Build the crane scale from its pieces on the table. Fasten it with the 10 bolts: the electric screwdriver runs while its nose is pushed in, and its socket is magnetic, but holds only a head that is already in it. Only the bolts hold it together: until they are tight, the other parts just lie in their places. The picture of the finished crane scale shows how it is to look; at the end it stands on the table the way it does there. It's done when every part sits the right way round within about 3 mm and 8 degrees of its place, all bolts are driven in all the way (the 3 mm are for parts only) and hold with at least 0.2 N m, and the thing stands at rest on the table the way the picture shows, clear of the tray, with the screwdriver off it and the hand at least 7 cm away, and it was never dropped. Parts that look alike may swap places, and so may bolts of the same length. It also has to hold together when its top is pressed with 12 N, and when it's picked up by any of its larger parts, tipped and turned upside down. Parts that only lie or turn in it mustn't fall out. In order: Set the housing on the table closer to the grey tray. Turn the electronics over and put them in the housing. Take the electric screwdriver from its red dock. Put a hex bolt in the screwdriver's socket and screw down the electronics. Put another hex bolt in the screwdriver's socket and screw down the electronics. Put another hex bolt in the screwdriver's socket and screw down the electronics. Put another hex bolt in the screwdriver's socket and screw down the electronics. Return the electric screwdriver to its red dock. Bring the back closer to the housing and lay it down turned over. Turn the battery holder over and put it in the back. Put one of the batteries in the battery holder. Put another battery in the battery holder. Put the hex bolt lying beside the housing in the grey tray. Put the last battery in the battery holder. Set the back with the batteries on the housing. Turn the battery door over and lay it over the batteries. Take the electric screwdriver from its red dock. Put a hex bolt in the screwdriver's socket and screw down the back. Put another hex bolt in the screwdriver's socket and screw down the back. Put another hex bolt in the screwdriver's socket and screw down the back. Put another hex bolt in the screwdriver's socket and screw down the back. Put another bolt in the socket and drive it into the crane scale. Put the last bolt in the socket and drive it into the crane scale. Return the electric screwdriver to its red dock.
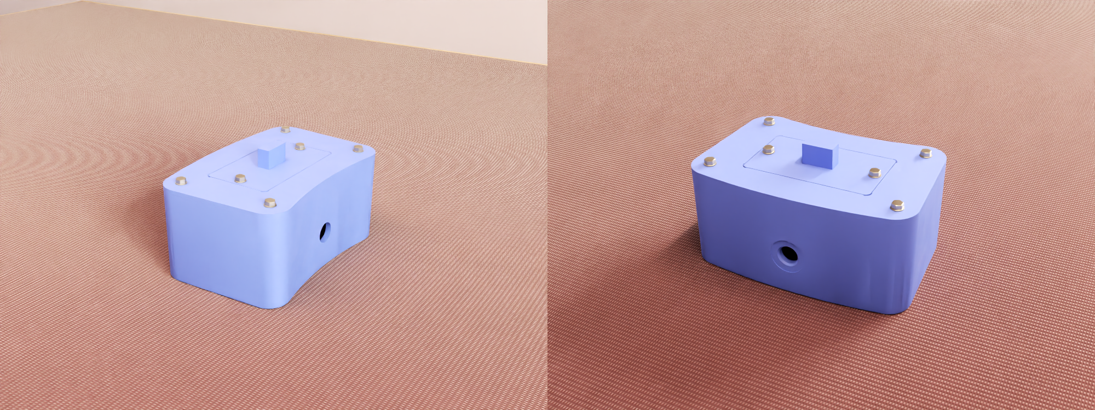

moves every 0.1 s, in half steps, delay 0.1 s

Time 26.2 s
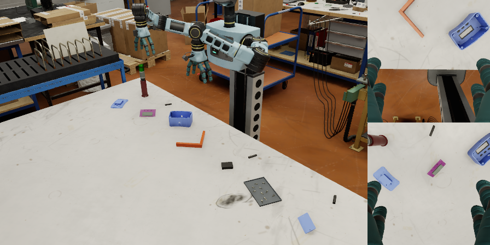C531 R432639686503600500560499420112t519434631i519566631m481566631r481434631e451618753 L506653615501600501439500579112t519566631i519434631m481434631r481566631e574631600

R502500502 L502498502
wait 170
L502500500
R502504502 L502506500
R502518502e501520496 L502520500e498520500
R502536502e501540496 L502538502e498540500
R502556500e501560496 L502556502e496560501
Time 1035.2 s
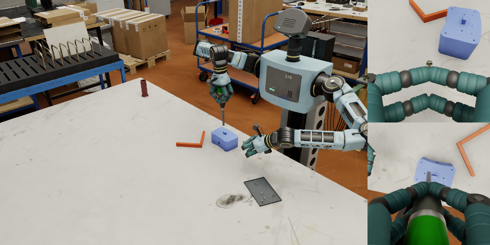C531 R531669578503600492425508566000t519494626i519506627m481513630r481484630e514633655 L552712545436555554564498577000t519505608i519496608m481495609r481505608e663677502

R524492437486500487500 L458498549520502524500
R524492439486500487500 L455500544520500524500
R521492443488500488500e507500463 L457500541518500524500e468546516
R519492455490500490500 L465500534517498520500
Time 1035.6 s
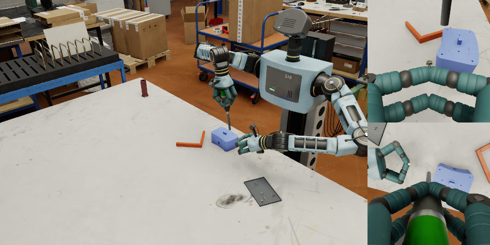C531 R534668569509599486426516565000t519494626i519506627m481513630r481484630e515633648 L546712552432542560566499576000t519505608i519496608m481495609r481505608e659684504

R512494472 L477500522
hold
hold
L502498502
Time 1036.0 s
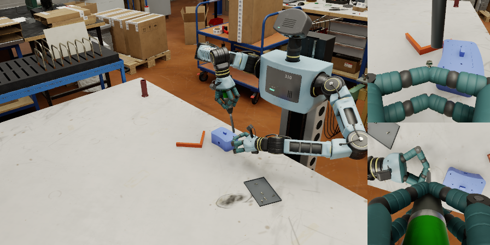C531 R536667562514597482427522564000t519494626i519506627m481513630r481484630e516633644 L541712556428531562565499576000t519505608i519496608m481495609r481505608e656689506

R502498502
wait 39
L502496502
L506490503
L507482505
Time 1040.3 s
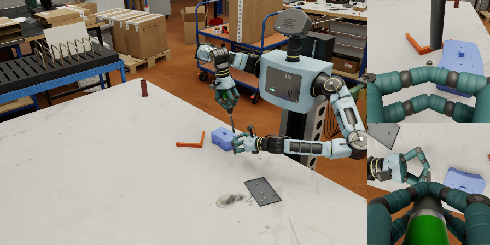C531 R537667562514597482427522564000t519494626i519506627m481513630r481484630e516633644 L541712556428531562565499576000t519505608i519496608m481495609r481505608e656689506

L507480507
L505482507500502500500
hold
L502492502
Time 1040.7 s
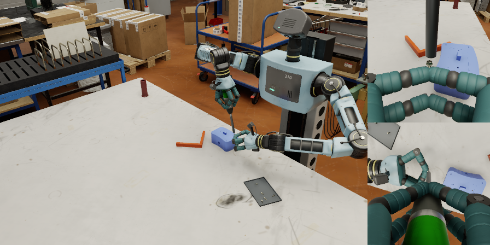C531 R537667562514597482427522564000t519494626i519506627m481513630r481484630e516633644 L542709556428531562565499576000t519505608i519496608m481495609r481505608e656688506

hold
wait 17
R502498500
R500498500
R500500500
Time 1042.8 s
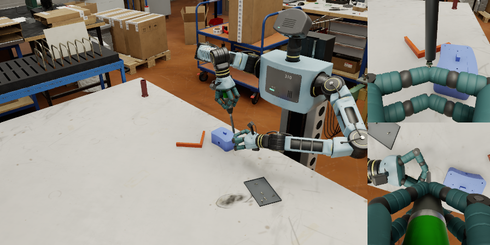C531 R537667562514597482427522564000t519494626i519506627m481513630r481484630e516633644 L542709556429531563566499575000t519505608i519496608m481495609r481505608e656688506

R500502500
R502502502
R504502503
hold
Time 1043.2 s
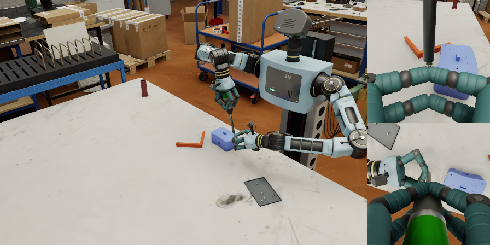C531 R536668562514597482427522564000t519494626i519506627m481513630r481484630e516634644 L542709556429531563566499575000t519505608i519496608m481495609r481505608e656688506

hold
hold
hold
hold
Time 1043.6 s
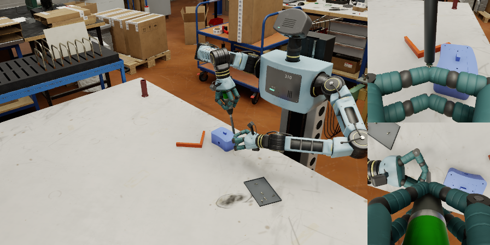C531 R537668562514597482427522564000t519494626i519506627m481513630r481484630e516634644 L542709556429531563566499575000t519505608i519496608m481495609r481505608e656688506

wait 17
R500498500
R502498498498482502500
R502500498493458505500
R504500501488436510500
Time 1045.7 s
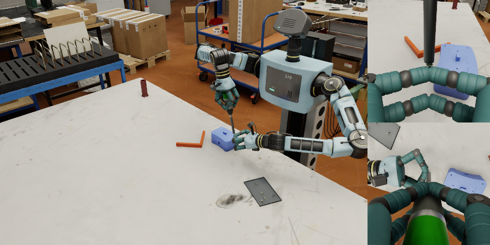C531 R536668562514597482425522563000t519494626i519506627m481513630r481484630e516634644 L542709556429531563566499575000t519505608i519496608m481495609r481505608e656688506

R506498503488426512500
R505498505486422511500
R505498507488420512500
R503498507486420511500
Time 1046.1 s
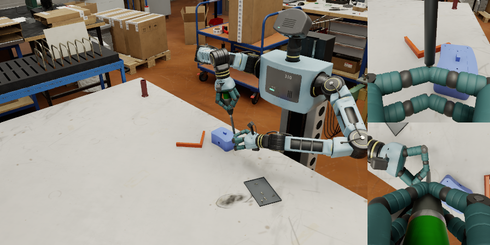C531 R537668562515597481407520530000t519494626i519506627m481513630r481484630e515636643 L542709556429531563566499575000t519504608i519496608m481495609r481505608e656688506

R501498506488420512500e498510498
R500500502488420512500
R500500500488420512500
R500500498493454507500 L502498502
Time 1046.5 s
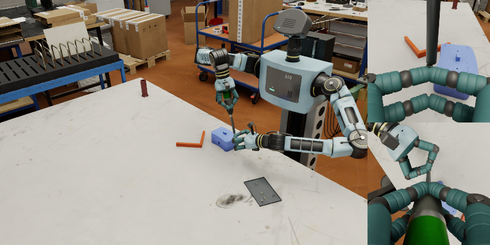C531 R536668563517597481402515485000t519494626i519506627m481513630r481484630e514638643 L542709556429531563566499575000t519504608i519496608m481495609r481505608e656688506

R502500500500504500500
R502500502507548493500
R502498502512570490500
R502498502512578488500
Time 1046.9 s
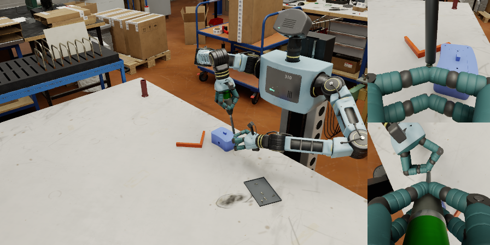C531 R536669562518597481404513475000t519494626i519506627m481513630r481484630e514639642 L542709556429531563566499575000t519504608i519496608m481495609r481505608e656688506

R502498502514580489500e503484505
R502498502512580488500
R502498502512580488500
R501498504512580488500
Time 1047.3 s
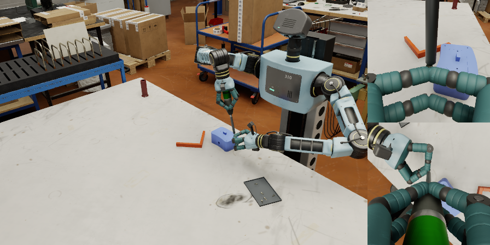C531 R536668562516597481404520519000t519494626i519506627m481513630r481484630e515637643 L542709556429531563566499575000t519504608i519496608m481495609r481505608e656688506

R501498504512580488500
R501496504512562492500
R501498504507538495500
R502496502
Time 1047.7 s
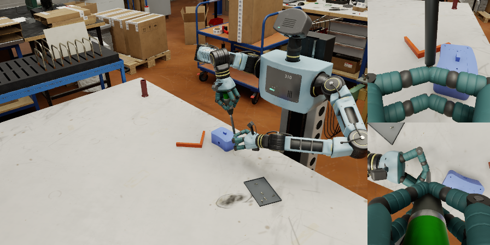C531 R537668562514597482422523558000t519494626i519506627m481513630r481484630e515635644 L542709556429531563566499575000t519504608i519496608m481495609r481505608e656688506

hold
hold
hold
hold
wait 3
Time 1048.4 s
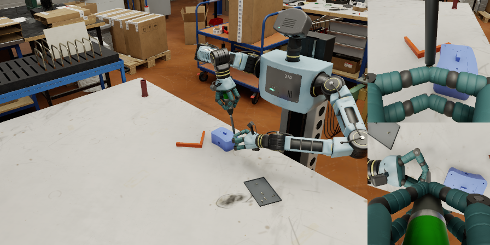C531 R537668562514597482426522564000t519494626i519506627m481513630r481484630e515634644 L542709556429531563566499575000t519504608i519496608m481495609r481505608e656688506

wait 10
R500496502
hold
hold
R501496504
hold
hold
R502496502
hold
hold
hold
hold
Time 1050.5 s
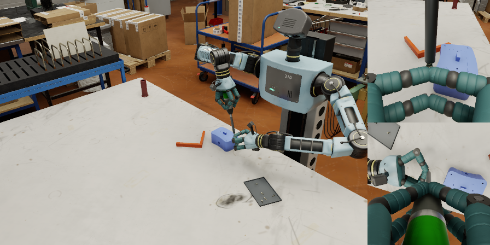C531 R537668562514597482426522564000t519494626i519506627m481513630r481484630e515634644 L542709556429531563566499575000t519504608i519496608m481495609r481505608e656688506

R502500502
R502502502
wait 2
R502500502
hold
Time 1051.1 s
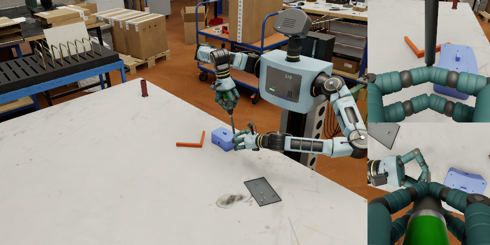C531 R537668562514597482426522564000t519494626i519506627m481513630r481484630e515634644 L542709556429531563566499575000t519504608i519496608m481495609r481505608e656688506

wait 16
R500498500
R498498500
R498498498502512498500
R502498500505536495500e504490499
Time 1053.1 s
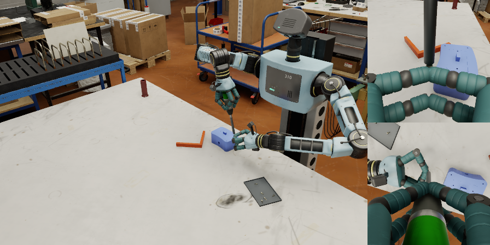C531 R537668562514597482427522564000t519494626i519506627m481513630r481484630e515634644 L542709556429531563566499575000t519504608i519496608m481495609r481505608e656688506

R506498501510558492500
R506498503512572490500
R505498505512578488500
R503498507512580488500 Lt500496497i500507495m500509494r500492494
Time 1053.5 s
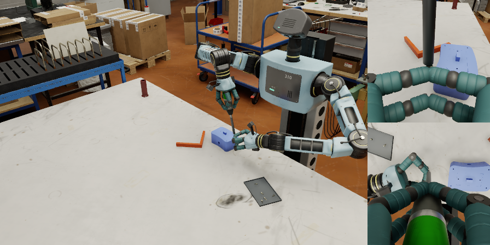C531 R537668561513598483451521584000t519494626i519506627m481513630r481484630e516633644 L542709556429531563566499575000t519504608i519496608m481495609r481505608e656688506

R502500509512580488500 Li500507494m500509493r500491493
R500500508512580488500e507482505
R499500504514580489500
R500498502515580487500
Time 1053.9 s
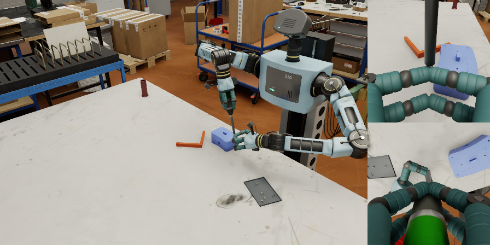C531 R537668562512598484488517598000t519494626i519506627m481513630r481484630e517631645 L542709556429531563566499575000t519504608i519496608m481495609r481505608e656688506

R500498500510558492500 Li500507495m500508494r500492494
R502498500502512498500 Li500506495
R502498500493466507500 Li500507495
R502498500488436510500 Li500507494m500509493r500491493
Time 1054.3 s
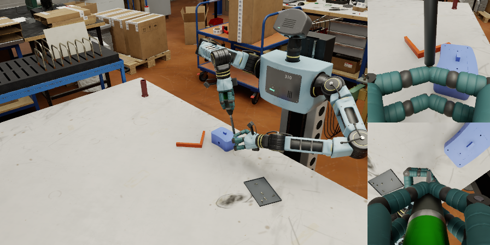C531 R537668561513598486519511597000t519494626i519506627m481513630r481484630e518629645 L542709556429531563566499575000t519504608i519496608m481495609r481506609e656688506

R502498500488424512500
R500498500485420513500
R500498500485418513500
R502498500485420513500e494512497
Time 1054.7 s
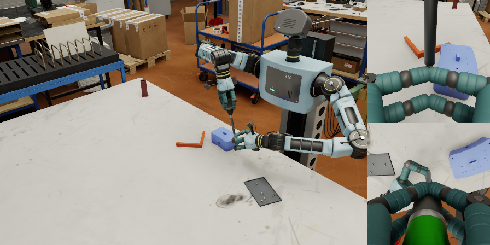C531 R537668561513598484478518596000t519494626i519506627m481513630r481484630e517631644 L542709556429531563566499575000t519504608i519496608m481495609r481505608e656688506

R502498502485420513500
R502498502486420511500
R502498502488432510500
R500496502491454506500 Lt500495497
